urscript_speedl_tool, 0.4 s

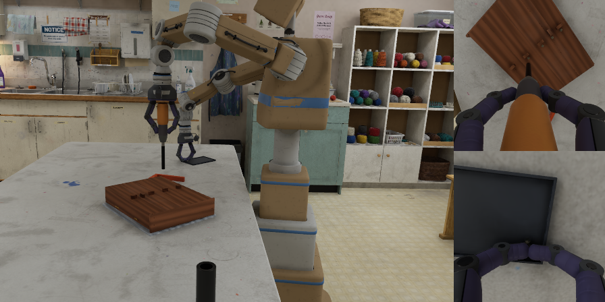R -186 505 1919, 4 100 -4, -67 0 -74, 0, tips 0 -7 130, 0 6 128. L -203 233 1291, 0 100 2, -100 0 -5, 23, tips 0 19 145, 0 -21 145. Base. Camera 506, 1 23 97, 100 -3 0

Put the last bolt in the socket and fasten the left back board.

speedl(in_tool([0.000, 0.001, -0.030, 0.00, 0.00, 0.00]), a=5) # right
rq_move(255) # right
set_thumb([0.000, 0.004, -0.002]) # right
set_index([0.000, -0.004, -0.002]) # right
speedl(in_tool([-0.001, 0.000, 0.000, 0.00, 0.00, 0.00]), a=5) # left
rq_move(239) # left
set_thumb([0.000, 0.000, 0.000]) # left
set_index([0.000, 0.000, -0.003]) # left
set_base([0.000, 0.000, 0.000])
